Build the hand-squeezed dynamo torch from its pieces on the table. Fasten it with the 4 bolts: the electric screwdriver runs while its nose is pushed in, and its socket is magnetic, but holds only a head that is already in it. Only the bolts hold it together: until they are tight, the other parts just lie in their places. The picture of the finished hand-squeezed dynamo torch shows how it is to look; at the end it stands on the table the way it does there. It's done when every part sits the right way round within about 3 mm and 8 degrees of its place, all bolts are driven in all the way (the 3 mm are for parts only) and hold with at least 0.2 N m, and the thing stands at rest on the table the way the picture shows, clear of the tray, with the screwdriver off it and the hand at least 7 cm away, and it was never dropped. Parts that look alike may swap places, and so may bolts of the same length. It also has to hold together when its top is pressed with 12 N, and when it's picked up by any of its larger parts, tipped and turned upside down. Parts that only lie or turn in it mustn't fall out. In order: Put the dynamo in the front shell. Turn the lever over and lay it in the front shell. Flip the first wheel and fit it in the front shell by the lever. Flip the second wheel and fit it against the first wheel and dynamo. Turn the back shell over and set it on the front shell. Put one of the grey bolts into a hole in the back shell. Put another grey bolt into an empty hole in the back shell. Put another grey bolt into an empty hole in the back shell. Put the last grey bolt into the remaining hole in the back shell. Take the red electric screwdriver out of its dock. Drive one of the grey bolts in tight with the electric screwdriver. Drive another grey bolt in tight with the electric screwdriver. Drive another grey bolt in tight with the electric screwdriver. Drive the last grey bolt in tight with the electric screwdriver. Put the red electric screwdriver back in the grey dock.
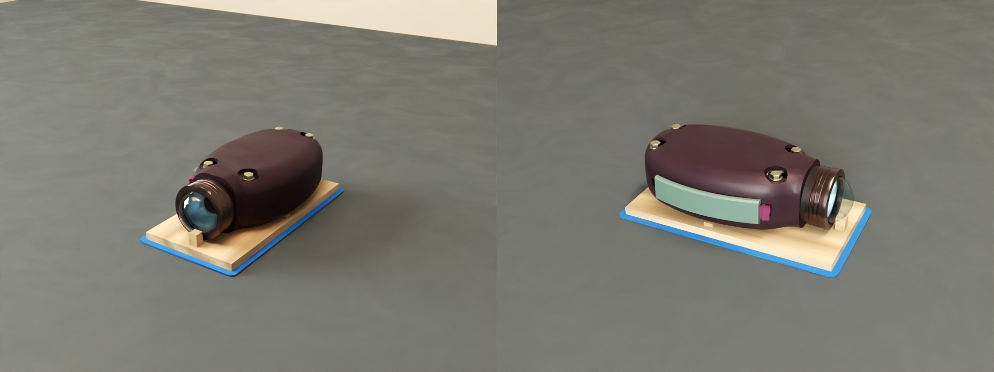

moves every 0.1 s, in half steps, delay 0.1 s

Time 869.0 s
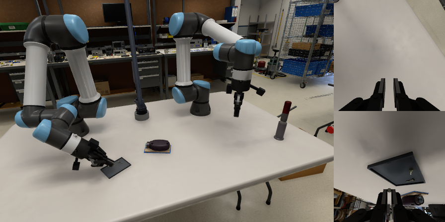C525 R433628406567573518468506595006 L574590435500600500460500408014

R515464519486472520500
R515466519486472520500
R518470518484472519500
R521476521482472518500
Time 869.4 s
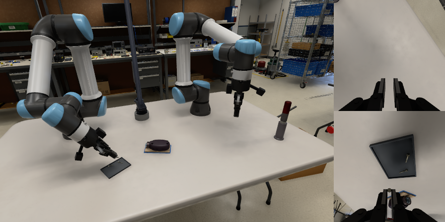C525 R437621410551583521448510585006 L574590435500600500460500408014

R521484526480474517500
R523490529479474516500
R527496531479474514500
R529500532478476513500
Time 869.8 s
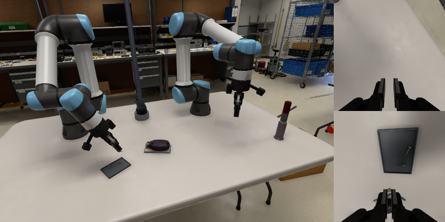C525 R442618416536592516431515571006 L574590435500600500460500408014

R530500535476476513500
R531500536476476513500
R532500534476476513500
R533500532476474513500
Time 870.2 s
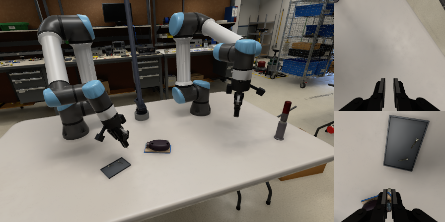C525 R448618422526596507419518556006 L574590435500600500460500408014

R531500531476474513500
R533500532476476513500
R533500532476476513500
R532502534476474513500
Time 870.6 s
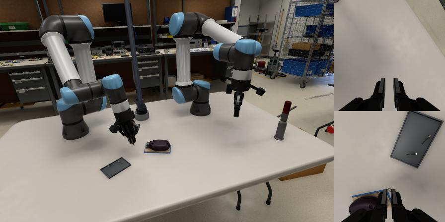C525 R456618430515598491407517534006 L574590435500600500460500408014

R531502536476474513500
R531500536476476513500
R532498534476476513500
R532498534476474513500
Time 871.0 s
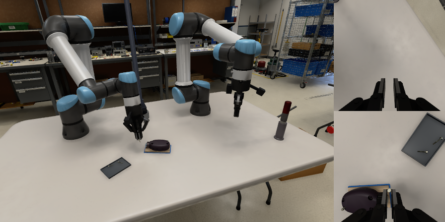C525 R463618438508597476402512513006 L574590435500600500460500408014

R532500534475474510500
R531504536473476509500
R531508536474478507500
R531512533475478505500
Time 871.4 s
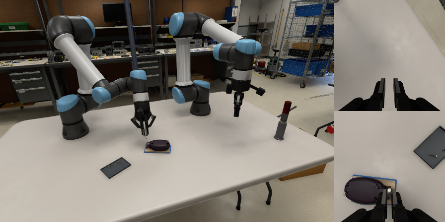C525 R469619445507591459400504493006 L574590435500600500460500408014

R528518529476480504500
R521522521482486500500
R514522516488490501500
R508520511493494501500
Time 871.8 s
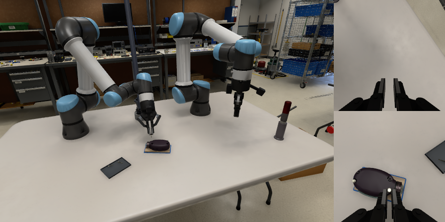C525 R474622451510585448402500481006 L574590435500600500460500408014

R504516504
R500510500
R500504500
R500502500
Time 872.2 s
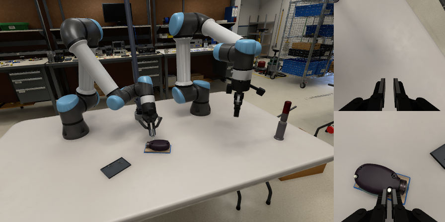C525 R476625452511583445402499478006 L574590435500600500460500408014

hold
hold
hold
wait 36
R499502497497500501500
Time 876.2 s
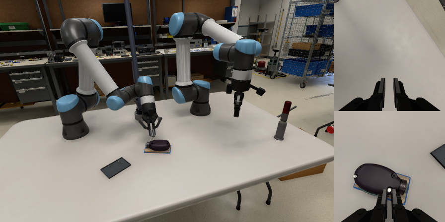C525 R476625452511583445402499478006 L574590435500600500460500408014

R499506497495500502500
R498508499
R500506500
R500504500
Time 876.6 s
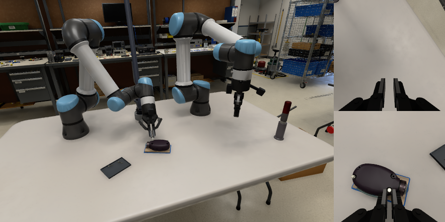C525 R475627452511582443402498478006 L574590435500600500460500408014

R500504500
R500504500
R500504500
hold
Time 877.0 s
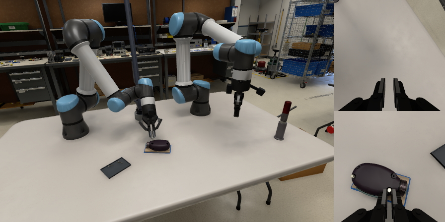C525 R475628452511582443402498478006 L574590435500600500460500408014

R500504500
R500508500
R500510500
R500510500
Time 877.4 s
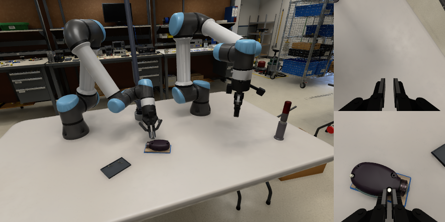C525 R475629452511582443402498478006 L574590435500600500460500408014

R500508500
R500504500
R500502500
hold
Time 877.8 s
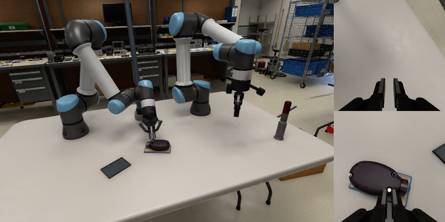C525 R475630452511582443402498478006 L574590435500600500460500408014

hold
hold
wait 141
R500500500500500500505
hold
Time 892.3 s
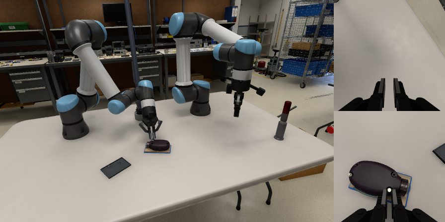C525 R475630452511582443402498478006 L574590435500600500460500408014

hold
hold
R500498500
R500496500
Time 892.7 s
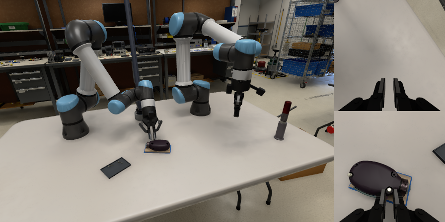C525 R475630452511582443402498478012 L574590435500600500460500408014

R500492500
R499482497502500501500
R494474495503500504488
R484466488505498507500
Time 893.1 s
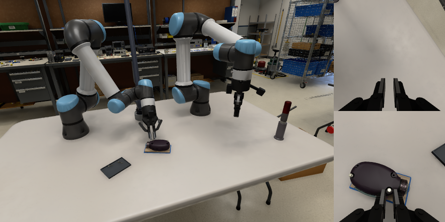C525 R475627451511582444403497478011 L574590435500600500460500408014

R471462477510496512500
R457464465515494514500
R444470455520494514500
R435480447522492513500
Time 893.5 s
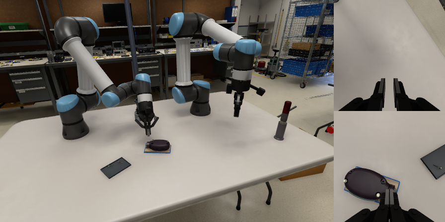C525 R468620445505587451404491474000 L574590435500600500460500408014

R430490443524492514500
R426496441525492512500
R425500440526492511500
R426504443526490511500
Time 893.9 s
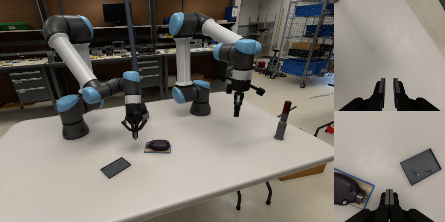C525 R452618433500595468407489466000 L574590435500600500460500408014

R428508447527490509500
R430514447526492506500
R434522449523492503500
R445534457520494501500
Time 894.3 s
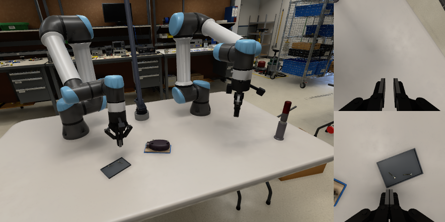C525 R437620421497599488410492457000 L574590435500600500460500408014

R458542468516494499500
R470542474512496499500
R482536482507498499500
R491526491
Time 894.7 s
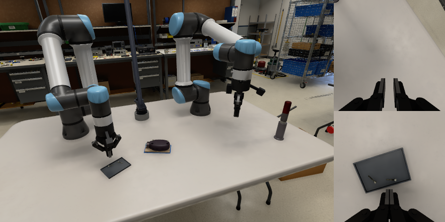C525 R428629415499600499412498453000 L574590435500600500460500408014

R496514498
R500506500
hold
hold
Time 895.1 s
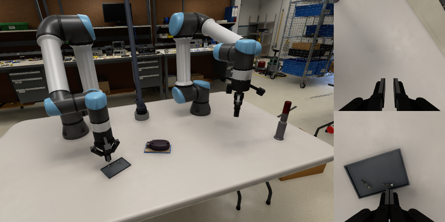C525 R428632414499600500412499453000 L574590435500600500460500408014

hold
hold
R500500500501500498500
hold
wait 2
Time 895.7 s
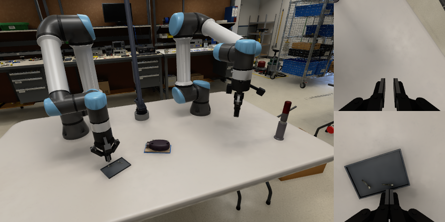C525 R428632414500600500412500453000 L574590435500600500460500408014

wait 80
L500500500500502500503
R497496496 L496502500500504500500
R495488493 L489504499503506499495
R487478487 L479504498505510498500
R478470478 L469506496508518497500
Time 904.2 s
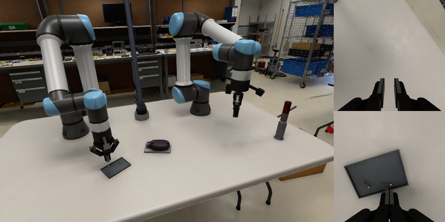C525 R427630413500600500412500453000 L573591434501600500458501409011

R467464468 L455510496509524495500
R457458461 L446512496511530496500
R448460452 L440512495513532495500
R444470446 L440512495513532495500
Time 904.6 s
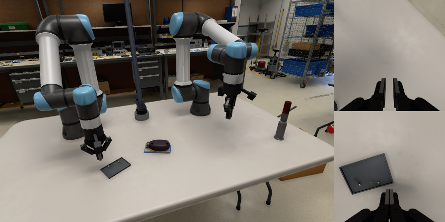C525 R419622406500600500412500453000 L562593433505600508441509420012

R441478439 L438514494513534495500
R439484438 L441514493513534495500
R435486437 L438516494513534495500
R432486439 L437514496513534495500
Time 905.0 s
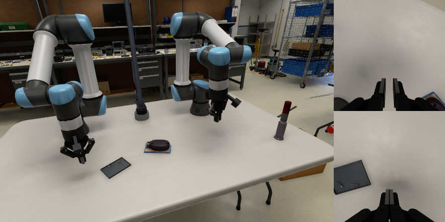C525 R406617393500600500412500453000 L549596432512598516423519439012

R434486440 L439512497513534495500
R435488441 L438510494513534495500
R445490448 L440512495513532495500
R456492458 L443514494513532495500
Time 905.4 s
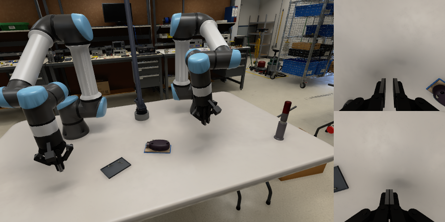C525 R391614380500600500412500453000 L535599431521595522411528463012

R469494469 L443512494513534495500
R478496480 L443510494513534495500
R489498490 L443512494513532495500
L442514496513534495500
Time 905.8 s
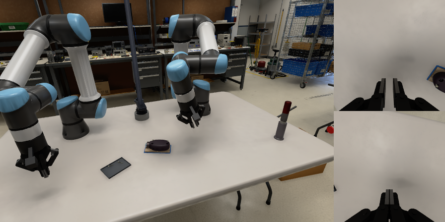C525 R385613374500600500412500453000 L523601430530592525406534489012

L442514496513534495500
R500500500 L440514495513534495500
L441516493514534494500
L443516494513532495500
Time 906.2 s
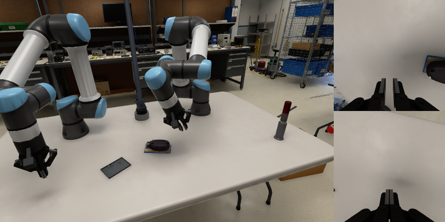C525 R385613374500600500412500453000 L510604429540588525409537517012

L443514494513532495500
L441512493513534495500
L441512493513534495500
L441512493512532495500
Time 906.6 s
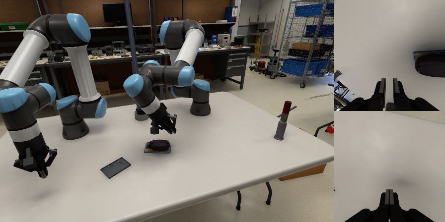C525 R385613374500600500412500453000 L497607427550584523418537543012

L440512495512534495500
L438512494513534495500
L439514492513532495500
L440514490513532495500
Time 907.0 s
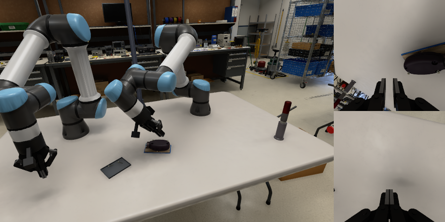C525 R385613374500600500412500453000 L484609426558580517433535566012

L441514493513534495500
L441512493514534494500
L441512493512534495500
L441514493512534495500
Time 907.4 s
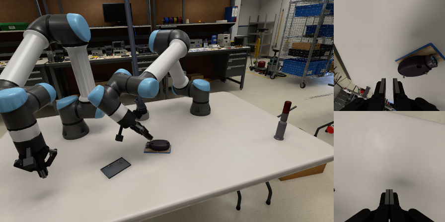C525 R385613374500600500412500453000 L471612424565576509453529583012

L438514494513534495500
L438514494513534495500
L439512492512534495500
L442514491512534495500
